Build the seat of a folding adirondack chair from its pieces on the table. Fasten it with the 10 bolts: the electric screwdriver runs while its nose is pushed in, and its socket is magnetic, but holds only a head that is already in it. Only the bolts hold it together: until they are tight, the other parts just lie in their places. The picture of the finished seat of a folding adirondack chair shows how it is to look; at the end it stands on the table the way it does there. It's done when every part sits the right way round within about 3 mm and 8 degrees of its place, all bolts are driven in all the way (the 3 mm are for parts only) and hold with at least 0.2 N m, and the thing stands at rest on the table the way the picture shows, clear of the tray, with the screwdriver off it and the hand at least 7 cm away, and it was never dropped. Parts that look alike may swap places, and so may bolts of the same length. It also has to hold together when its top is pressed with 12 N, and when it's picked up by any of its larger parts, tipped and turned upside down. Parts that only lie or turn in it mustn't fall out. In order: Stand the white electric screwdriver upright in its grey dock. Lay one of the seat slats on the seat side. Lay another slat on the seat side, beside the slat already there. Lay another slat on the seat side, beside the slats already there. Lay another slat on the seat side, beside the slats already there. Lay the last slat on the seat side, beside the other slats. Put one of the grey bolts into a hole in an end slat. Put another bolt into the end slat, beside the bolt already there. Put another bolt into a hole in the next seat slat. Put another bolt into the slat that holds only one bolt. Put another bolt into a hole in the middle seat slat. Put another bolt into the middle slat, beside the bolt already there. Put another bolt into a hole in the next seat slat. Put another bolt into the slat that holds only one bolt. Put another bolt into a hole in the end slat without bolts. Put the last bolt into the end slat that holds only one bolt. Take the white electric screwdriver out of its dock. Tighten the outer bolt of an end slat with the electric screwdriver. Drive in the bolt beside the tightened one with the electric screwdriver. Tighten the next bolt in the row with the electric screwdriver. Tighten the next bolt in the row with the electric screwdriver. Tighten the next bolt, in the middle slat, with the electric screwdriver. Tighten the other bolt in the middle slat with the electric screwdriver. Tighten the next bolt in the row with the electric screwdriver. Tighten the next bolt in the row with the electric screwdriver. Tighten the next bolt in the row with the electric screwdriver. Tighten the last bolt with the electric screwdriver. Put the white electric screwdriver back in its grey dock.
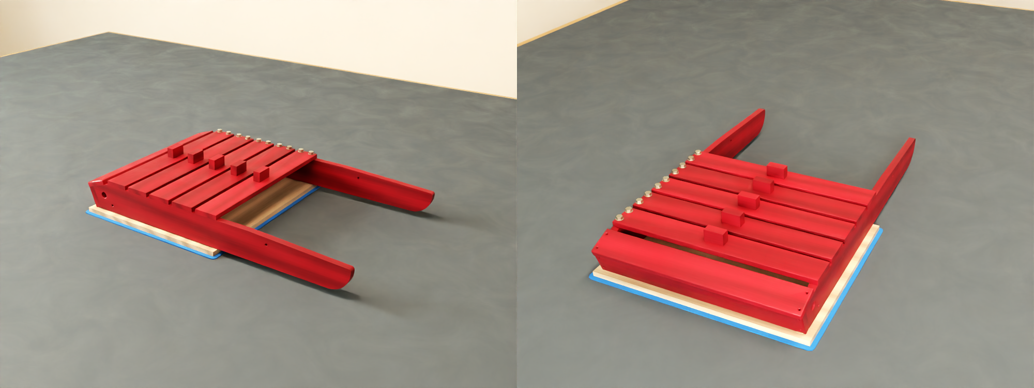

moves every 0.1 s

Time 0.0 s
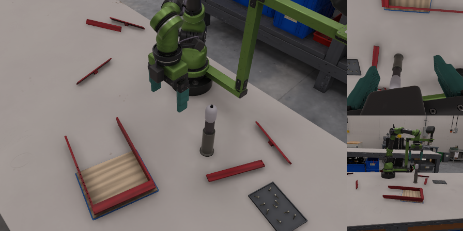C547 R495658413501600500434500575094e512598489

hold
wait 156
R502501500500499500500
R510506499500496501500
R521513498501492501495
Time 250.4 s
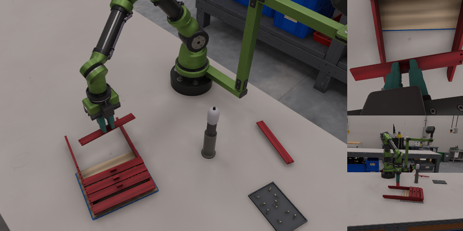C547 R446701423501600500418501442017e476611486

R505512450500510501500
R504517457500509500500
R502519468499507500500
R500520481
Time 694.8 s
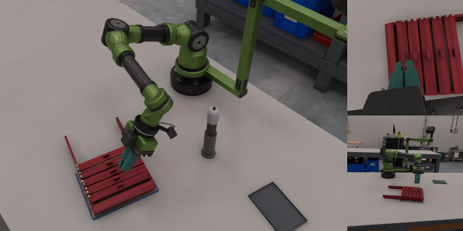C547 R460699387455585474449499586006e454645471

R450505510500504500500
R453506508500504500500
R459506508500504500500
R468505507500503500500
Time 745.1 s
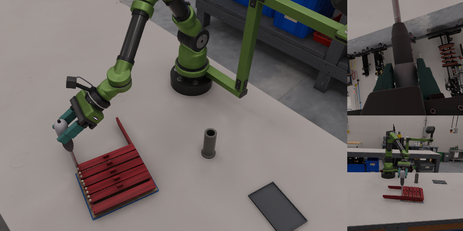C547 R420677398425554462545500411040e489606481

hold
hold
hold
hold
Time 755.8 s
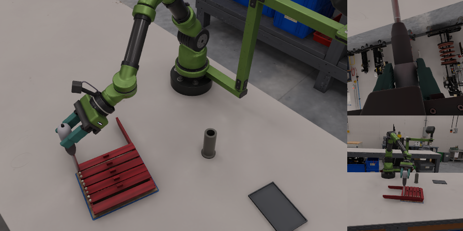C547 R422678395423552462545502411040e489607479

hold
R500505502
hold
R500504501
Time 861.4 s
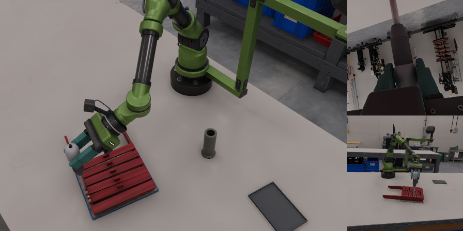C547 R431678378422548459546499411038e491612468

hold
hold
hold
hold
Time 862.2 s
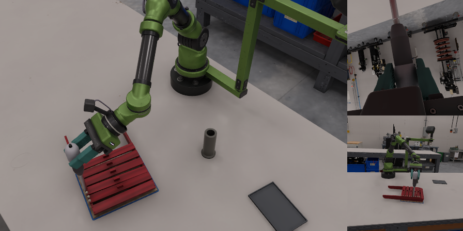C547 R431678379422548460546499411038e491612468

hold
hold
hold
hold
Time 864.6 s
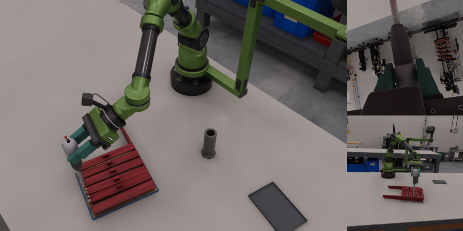C547 R431673379422549460545499411038e492611470

hold
hold
hold
hold
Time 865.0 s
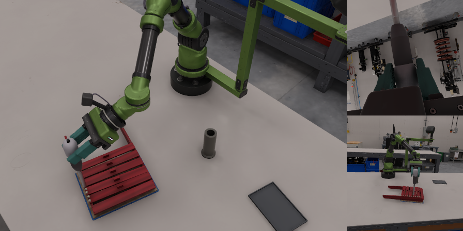C547 R431673379422549460545499411038e492611470

hold
hold
hold
hold
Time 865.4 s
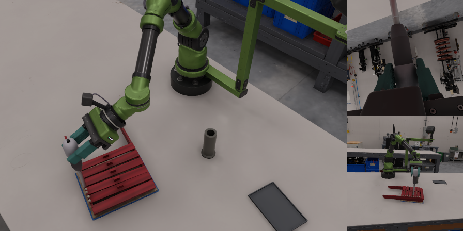C547 R431673379422549460545499411038e492611470

hold
hold
hold
hold
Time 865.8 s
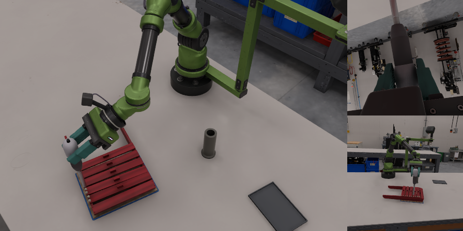C547 R431673379422549460545499411038e492611470

hold
hold
hold
hold
R501500499e496501500
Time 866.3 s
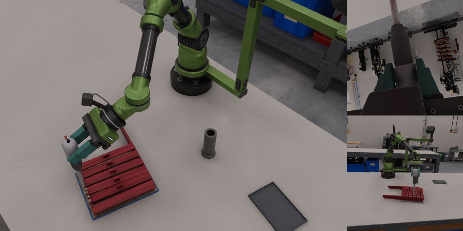C547 R431673379422549460545499411038e492611470

R503501493
R504503488
R504504491
R501503497
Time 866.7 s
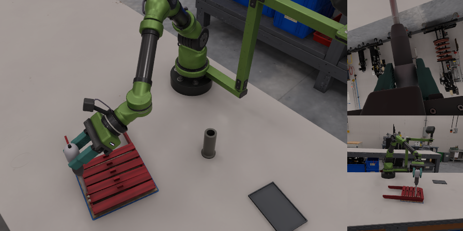C547 R433674375422549460545499411038e491613467

R500502500
R500503500
hold
R501502501
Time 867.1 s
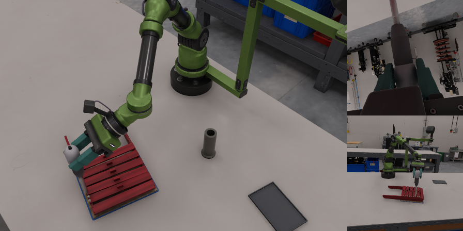C547 R433675375422549460545499411038e490614467

R501501501
hold
R501501500
hold
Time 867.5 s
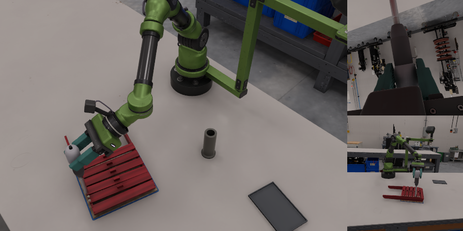C547 R433675375422548460545499411038e491613467

R501502500
hold
R501503500
R500504500
hold
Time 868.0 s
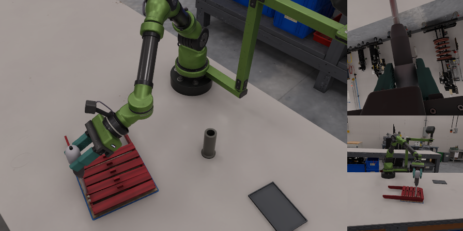C547 R433676375422548460545500411038e491614466

R499505501
R500506501
R500506501
R500506501
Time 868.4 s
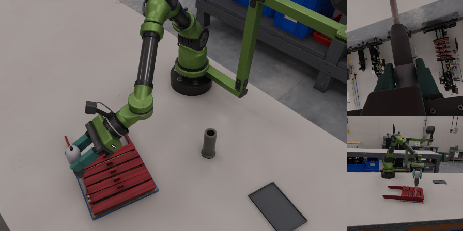C547 R433676375422548460545499411038e491614466

hold
R500505501
hold
R500505500
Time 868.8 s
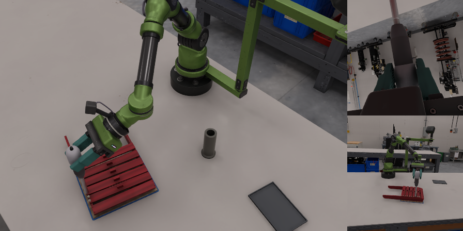C547 R433677375422548460545499411038e491614466

hold
R499505500
hold
hold
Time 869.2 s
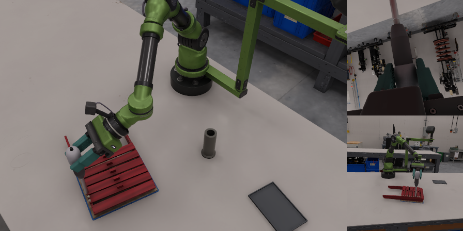C547 R433677375422548460545499411038e491614466

R499505500
hold
hold
hold
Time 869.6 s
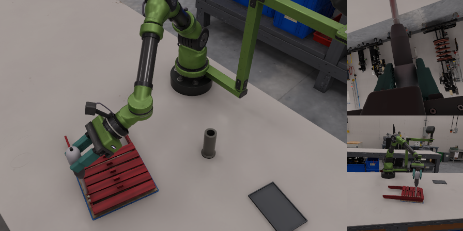C547 R433677375422548460545499411038e490614466

hold
hold
hold
R500505500
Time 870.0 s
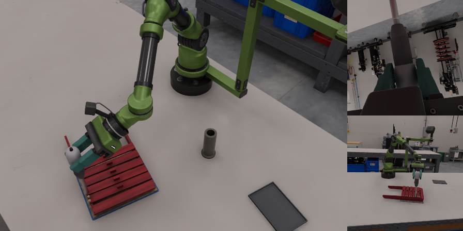C547 R433677375422548460545499411038e490614466

hold
R499505500
R499506501
hold
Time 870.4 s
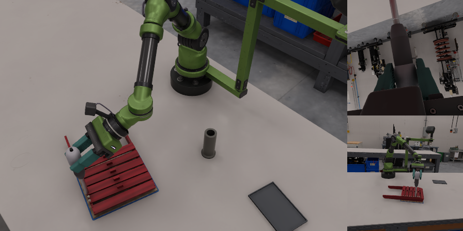C547 R433678375422548460546499411038e490614466

R500505501
hold
hold
hold
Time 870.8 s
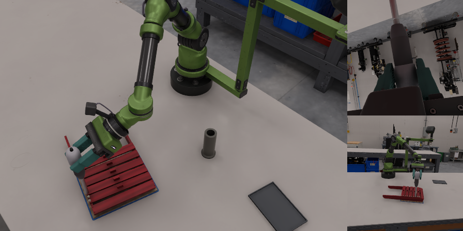C547 R433678375422548460545499411038e490614466

hold
R499505500
hold
hold
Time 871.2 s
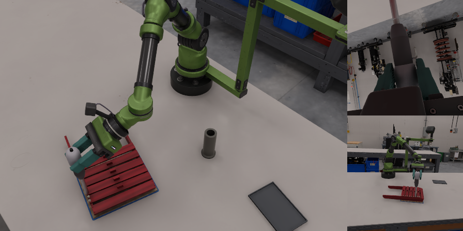C547 R433678375422548460546499411038e490614466

R500505501
hold
R500505500
hold
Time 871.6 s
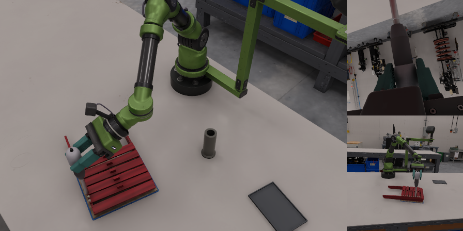C547 R433678375422548460545499411038e490614466

hold
hold
hold
R499505500
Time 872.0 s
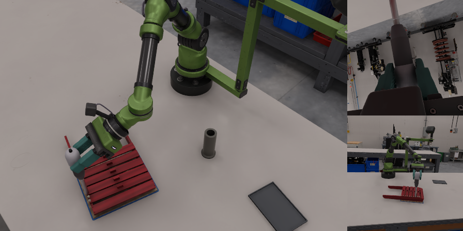C547 R433678375422548459546499411035e490614466

R500504500
hold
hold
hold
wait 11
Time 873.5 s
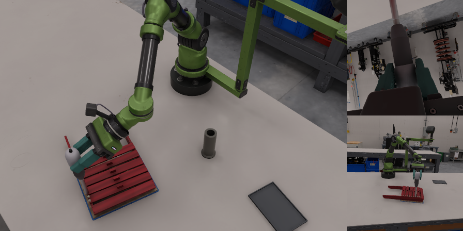C547 R433678375422548460545500411035e491614466

R499503500500497499500
R499499500500495499500
R500490501499499500500
R501483502499504501500
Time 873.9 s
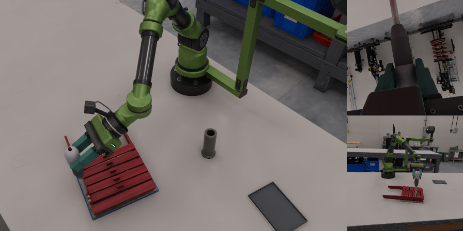C547 R433676375423548458547499412035e490613467

R501482501
R501492501
hold
hold
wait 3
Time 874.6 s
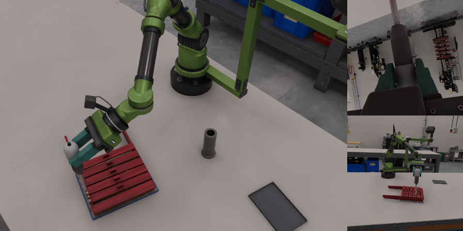C547 R433673376422547459546499411035e492612468

hold
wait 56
R501500498
R504502492
R506504488
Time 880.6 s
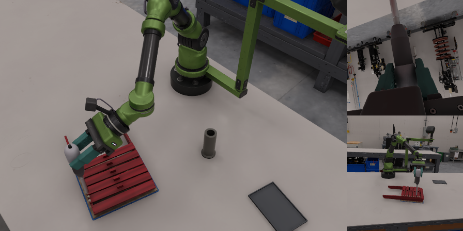C547 R434673374422548459546499411035e492613467

R505504492
R502503497
R500503500
R500503500
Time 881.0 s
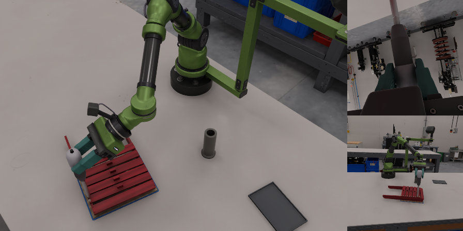C547 R435675372422547459546499411035e492614465

R500502500
R501502500
hold
R500502500500499500500
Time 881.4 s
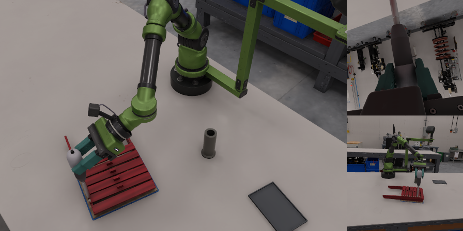C547 R435675372422547459546499411035e492615464

R500503499500492500500
R500503500500488500500
R499502501500499500500
R499502501500512500500
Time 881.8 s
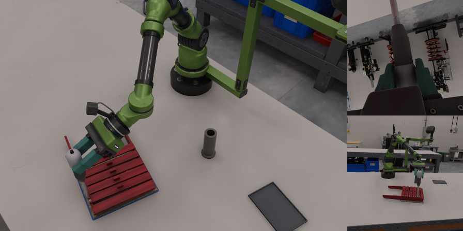C547 R435675372424547455550499413035e491613467

R500503501500518500500
R500503502500515500500
R500503501500502499500
R500503500500490499500
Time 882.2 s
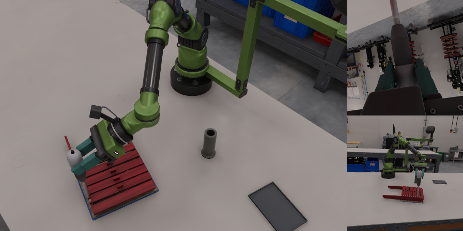C547 R435676372419547464540499408035e493616462

R500504500500491499500
R500506500
R500506500
R500506500501500500500
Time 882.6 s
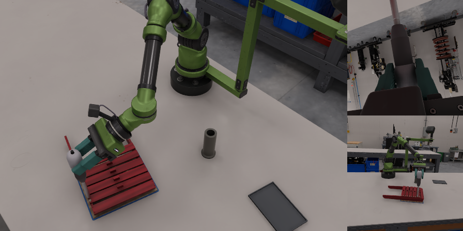C547 R435676372421547459545498411035e492615464

R500506500
hold
hold
R500505500
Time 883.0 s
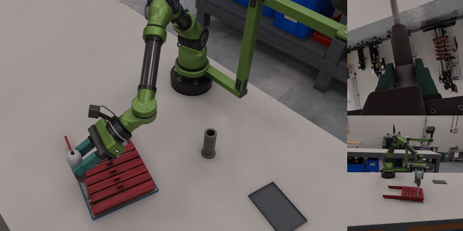C547 R435677372421547460545499411035e492615464

hold
R500505499
hold
R501505500
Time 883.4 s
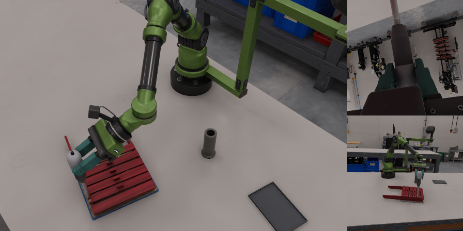C547 R435677372421547460545499411035e492615464

hold
R500505500
hold
hold
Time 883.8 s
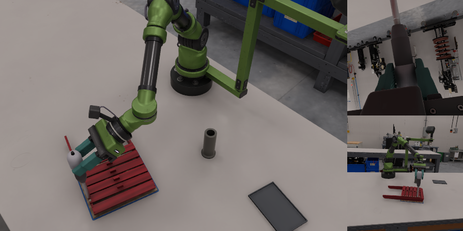C547 R435677372421547460545499411035e492615464

R500506500
hold
hold
hold
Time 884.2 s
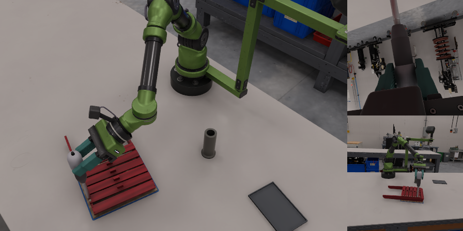C547 R435677372421547460545499411035e492615464

hold
hold
hold
R500505500
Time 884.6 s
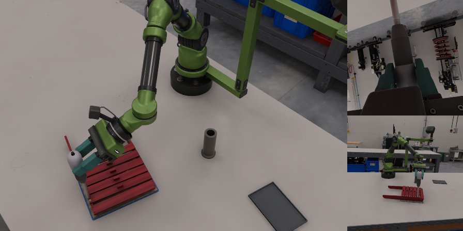C547 R435677372421547460545499411035e492615464

hold
hold
hold
R499505501
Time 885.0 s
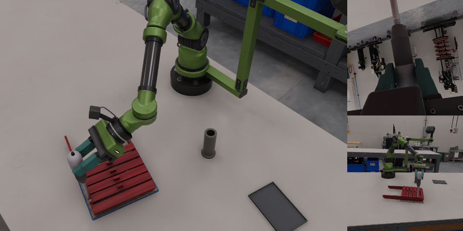C547 R435677372421547460545499411035e492615464

hold
R500506501
hold
R500506500
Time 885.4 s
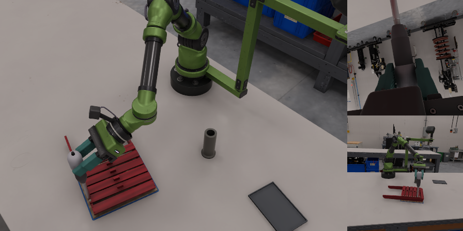C547 R435678372421546459545499411035e492615464

hold
R500506499
hold
hold
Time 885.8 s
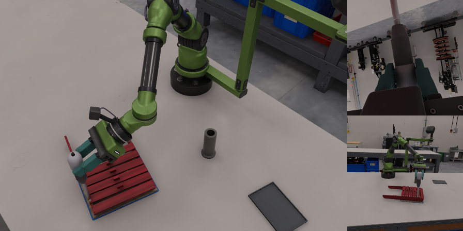C547 R435678372421547460545499411035e492615463

hold
R500505501
hold
hold
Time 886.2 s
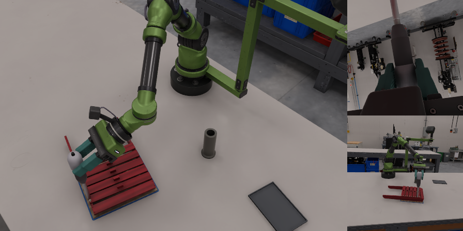C547 R435678372421546459546499411035e492615464

R500506500
hold
hold
hold
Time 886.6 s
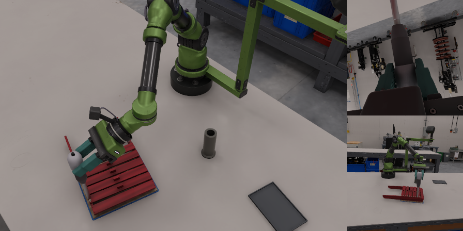C547 R435678372421547460545499411035e492615463

hold
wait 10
R500505500500499499500
R500503500500496499500
R501499500500496500500e495497506
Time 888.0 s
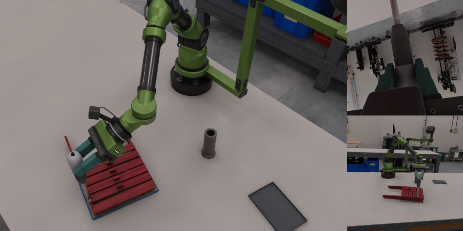C547 R435678372422547458547499412035e492615464

R502491500500500500500
R501486500500504500500
R501486499500503501500
hold
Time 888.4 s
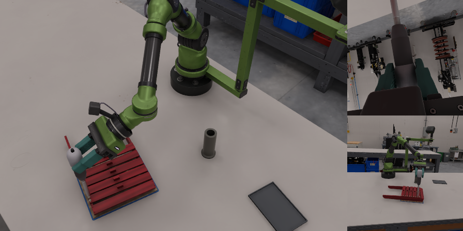C547 R436674372421546459546499411035e492614465

hold
hold
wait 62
R502500498
R504501493
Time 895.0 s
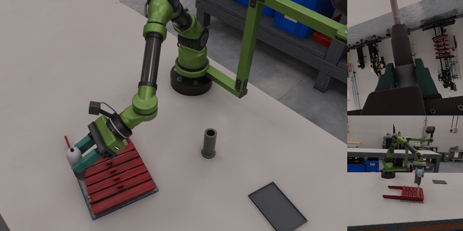C547 R436674372421546459546499411035e492614465

R505502491
R504503494
R502504498
R500503500
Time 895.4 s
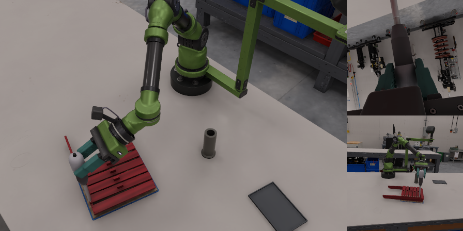C547 R437675369421546459546499411035e492616462

R500502501
hold
R500502500
R500503500
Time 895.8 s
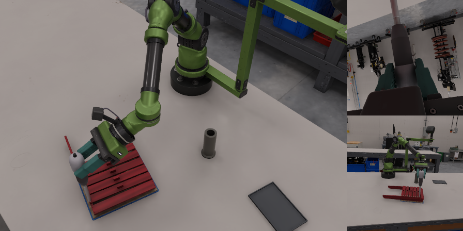C547 R437675369421545459546499411035e492616462

R501504500
R501505500
R501506501
R501506501
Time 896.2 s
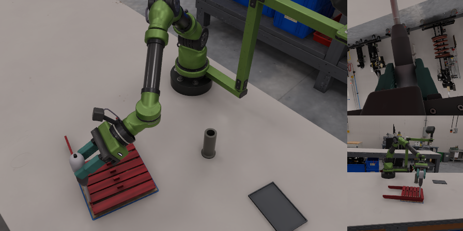C547 R437676370421545459546499411035e493616462

R500506501
R500506500
hold
R500506501
